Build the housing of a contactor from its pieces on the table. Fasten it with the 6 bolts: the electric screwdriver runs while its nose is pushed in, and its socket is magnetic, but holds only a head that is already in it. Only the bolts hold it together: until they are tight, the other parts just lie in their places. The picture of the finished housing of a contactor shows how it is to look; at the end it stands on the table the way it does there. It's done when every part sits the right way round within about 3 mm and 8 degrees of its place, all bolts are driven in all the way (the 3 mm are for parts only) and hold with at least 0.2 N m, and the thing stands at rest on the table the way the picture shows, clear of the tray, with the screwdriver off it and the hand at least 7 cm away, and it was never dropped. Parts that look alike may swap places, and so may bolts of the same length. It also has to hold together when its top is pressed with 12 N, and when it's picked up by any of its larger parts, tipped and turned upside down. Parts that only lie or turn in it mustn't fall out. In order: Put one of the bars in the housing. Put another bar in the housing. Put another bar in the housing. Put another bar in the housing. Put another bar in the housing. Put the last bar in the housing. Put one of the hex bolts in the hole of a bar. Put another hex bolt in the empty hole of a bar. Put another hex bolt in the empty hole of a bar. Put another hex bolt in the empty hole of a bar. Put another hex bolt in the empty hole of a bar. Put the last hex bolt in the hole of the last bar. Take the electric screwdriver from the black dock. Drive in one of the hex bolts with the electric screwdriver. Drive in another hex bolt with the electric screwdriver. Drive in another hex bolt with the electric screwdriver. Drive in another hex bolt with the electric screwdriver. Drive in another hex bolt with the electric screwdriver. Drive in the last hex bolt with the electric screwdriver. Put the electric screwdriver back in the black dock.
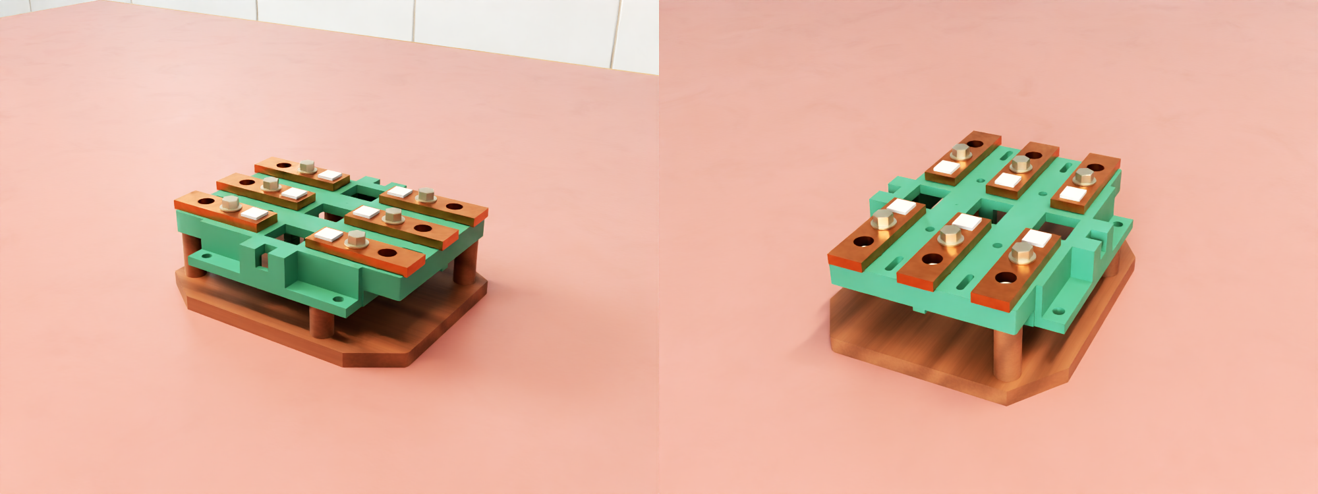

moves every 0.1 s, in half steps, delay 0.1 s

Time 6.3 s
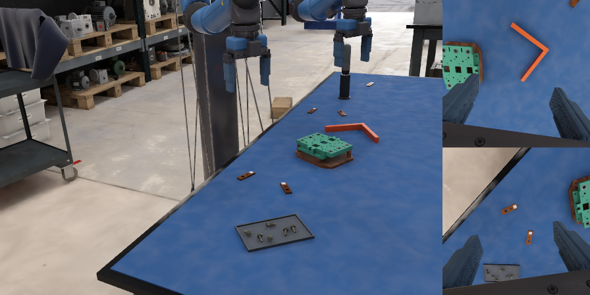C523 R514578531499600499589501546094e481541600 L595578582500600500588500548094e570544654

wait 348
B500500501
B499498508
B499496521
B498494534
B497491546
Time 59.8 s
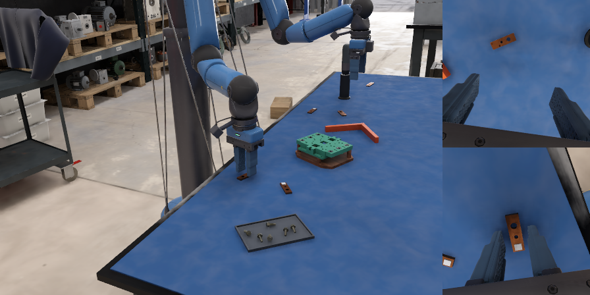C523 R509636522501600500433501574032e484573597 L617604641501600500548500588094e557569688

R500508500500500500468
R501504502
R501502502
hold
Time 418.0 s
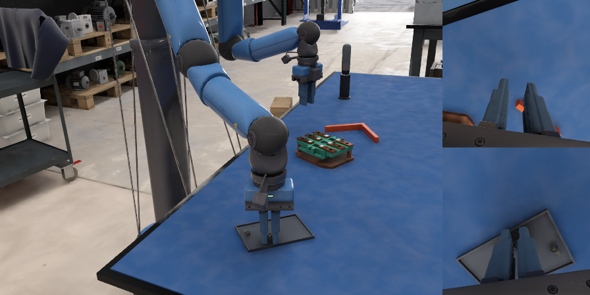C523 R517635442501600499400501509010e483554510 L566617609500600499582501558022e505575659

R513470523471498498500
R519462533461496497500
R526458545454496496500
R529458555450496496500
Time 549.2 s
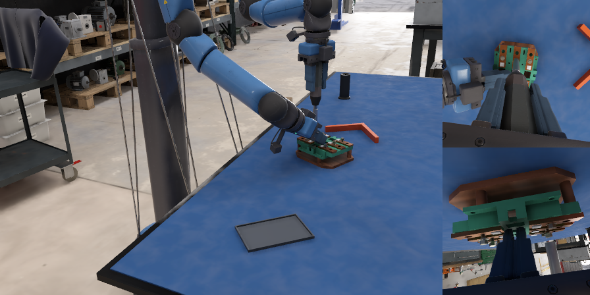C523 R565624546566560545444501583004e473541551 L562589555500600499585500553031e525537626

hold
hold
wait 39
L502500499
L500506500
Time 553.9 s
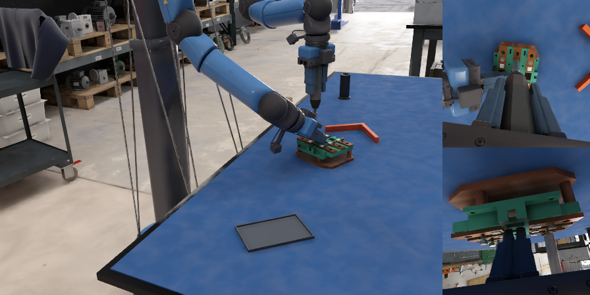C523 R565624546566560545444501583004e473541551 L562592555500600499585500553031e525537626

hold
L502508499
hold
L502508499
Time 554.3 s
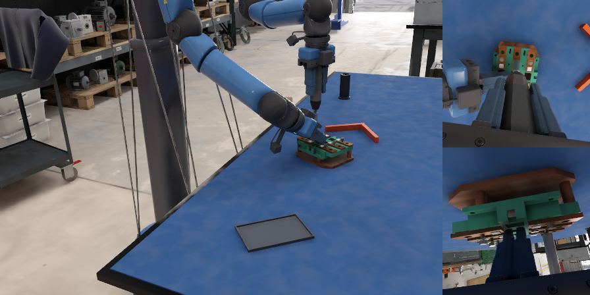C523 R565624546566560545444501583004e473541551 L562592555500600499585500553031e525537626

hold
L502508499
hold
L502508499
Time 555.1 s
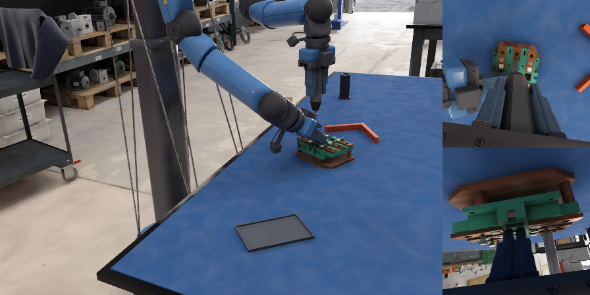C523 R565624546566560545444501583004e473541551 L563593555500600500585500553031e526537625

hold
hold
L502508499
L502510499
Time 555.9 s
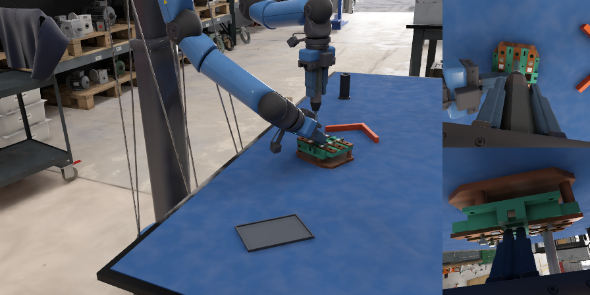C523 R565624546566560545444501583004e473541551 L563593555500600500585500553031e526537625

hold
hold
L502510499
hold
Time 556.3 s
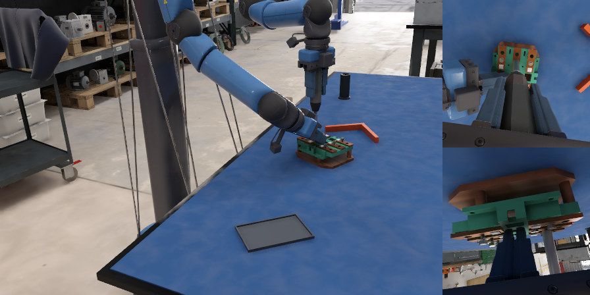C523 R565624546566560545444501583004e473541551 L562594555500600499585500553031e526537625

hold
hold
L502510499
hold
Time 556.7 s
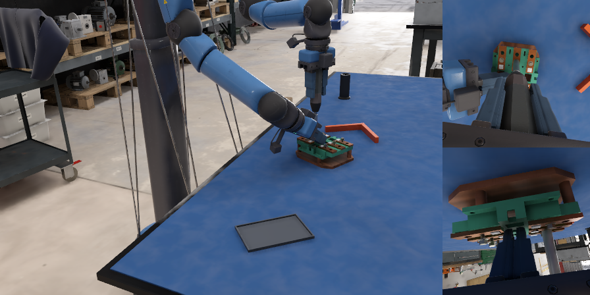C523 R565624546566560545444501583004e473541551 L562594555500600500585500553031e526537625

hold
hold
L500510500
hold
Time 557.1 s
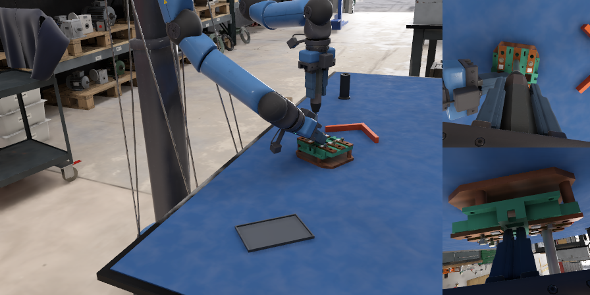C523 R565624546566560545444501583004e473541551 L563594555500600500585500553031e526537625

hold
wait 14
L502508499
L502506499
L501502502
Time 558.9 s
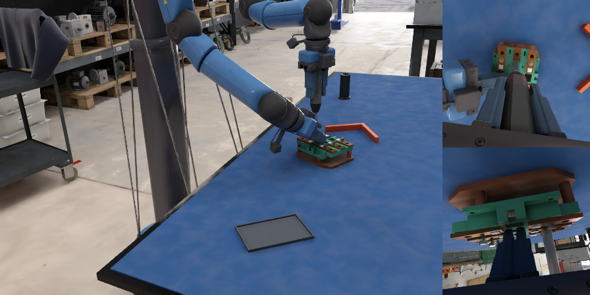C523 R565624546566560545444501583004e473541551 L563594555500600500585500553031e526537625

L501498502
L500492500
L503484498
L509476492498500501500
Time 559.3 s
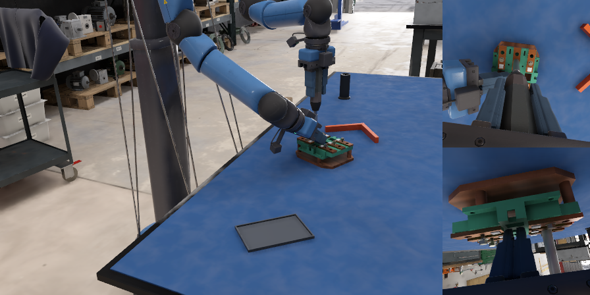C523 R566624546566560545444501583004e473541551 L562593555500600499585500553031e525537626

L516474488496500498500
L523478484
L530482480497500499500
L537488477497500499500
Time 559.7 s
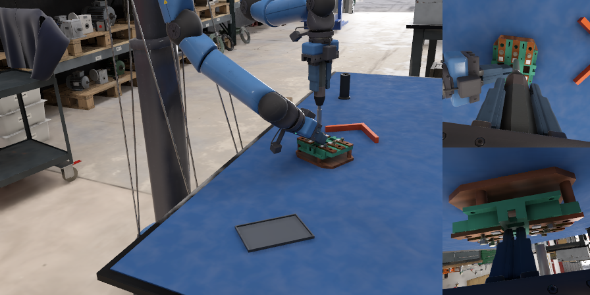C523 R565624546566560545444501583004e473541551 L566588553501600497585500553031e527536624

L541496475
L541500475
L539502476503500501500
L534504478
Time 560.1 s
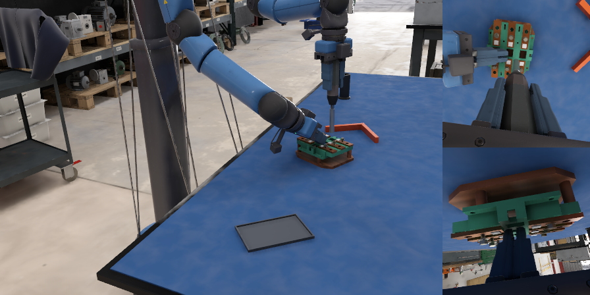C523 R565624546566560545444501583004e473541551 L574587548501600496585501553031e532532618

L527504482503500501500
L516504488
L510502494501500502500
L506500499
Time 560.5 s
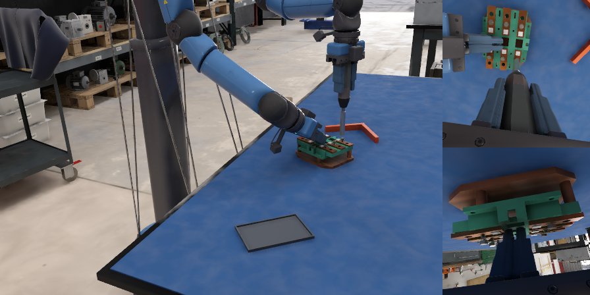C523 R566624546566560545444501583004e473541551 L580588544501600498585500553031e537528612

L503498498
hold
hold
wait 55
L500504500
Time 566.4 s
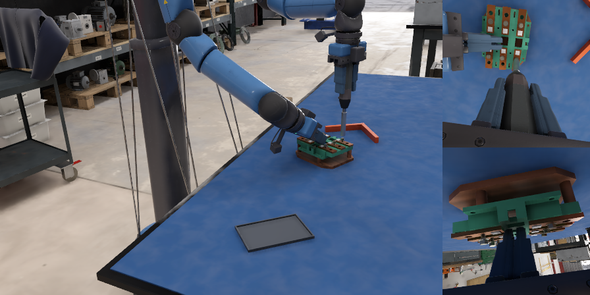C523 R566624546566560545444501583004e473541551 L580589544500600499585501553031e538527612

L500512500
L500514500
L502512499
L500512500
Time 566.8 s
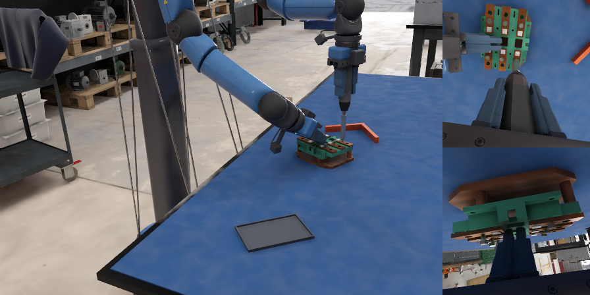C523 R565624546566560545444501583004e473541551 L580591544500600499585500553031e538527612

L499512498
L502510499
hold
L502510499
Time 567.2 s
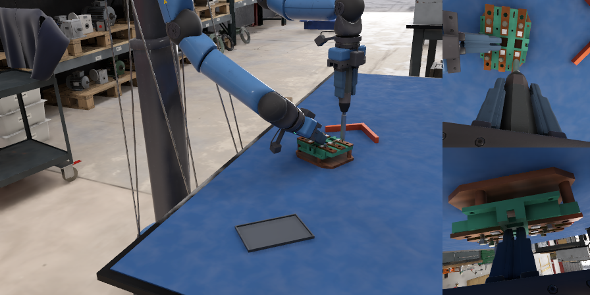C523 R565624546566560545444501583004e473541551 L580591544500600499585500553031e538527611

L500512500
L500512500
hold
L502510499
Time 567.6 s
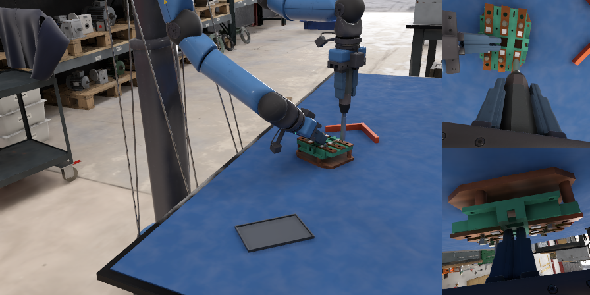C523 R565624546566560545444501583004e473541551 L580592544500600499585500553031e538527611

hold
L500510500
L500510500
L500512500
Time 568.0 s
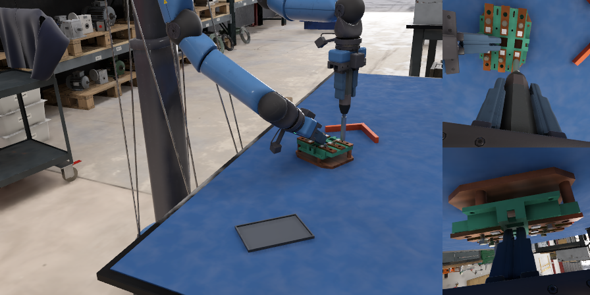C523 R565624546566560545444501583004e473541551 L580593544500600499585500553031e538527611

hold
hold
L502512499
hold
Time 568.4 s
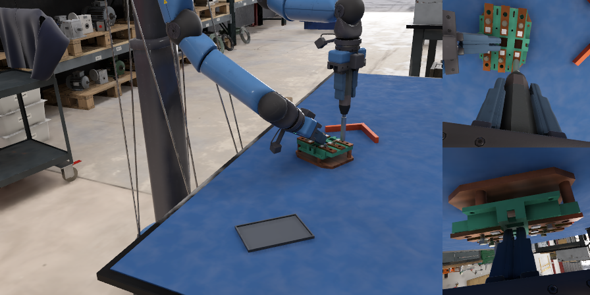C523 R565624546566560545444501583004e473541551 L580593544500600499585500553031e538527611

hold
L500510500
L500512500
hold
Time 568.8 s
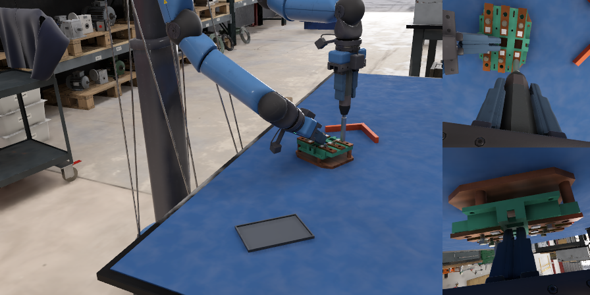C523 R565624546566560545444501583004e473541551 L580593544500600499585500553031e538527611

hold
hold
L502512499
hold
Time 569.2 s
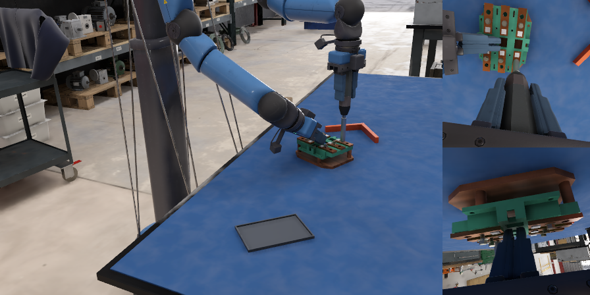C523 R565624546566560545444501583004e473541551 L580594544500600499585500553031e538527611

hold
hold
hold
L500510500
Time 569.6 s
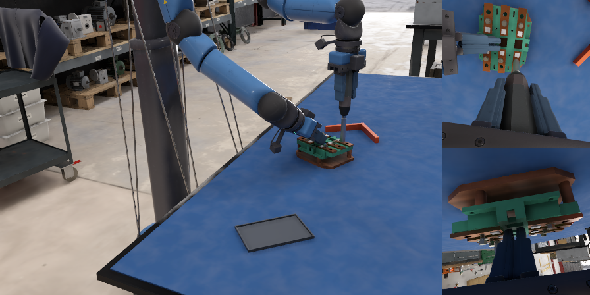C523 R565624546566560545444501583004e473541551 L581594544500600499585500553031e538526611

hold
L500512500
hold
hold
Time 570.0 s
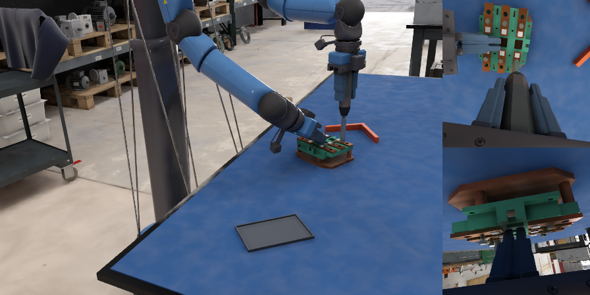C523 R565624546566560545444501583004e473541551 L580594544500600499585500553031e538527611

L502510499500502500500
hold
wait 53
L500508500
L500504500
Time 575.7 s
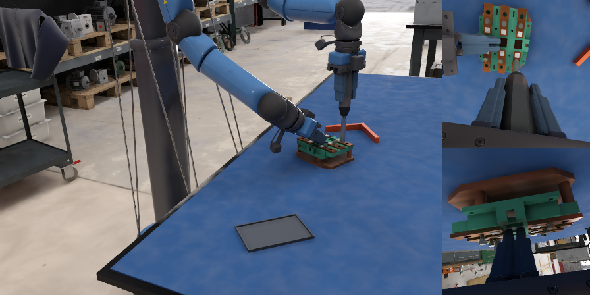C523 R565624546566560545444501583004e473541551 L580594544500600499585500552031e538526611

L501502502
L501498502
L499490498
L495484496500500500500
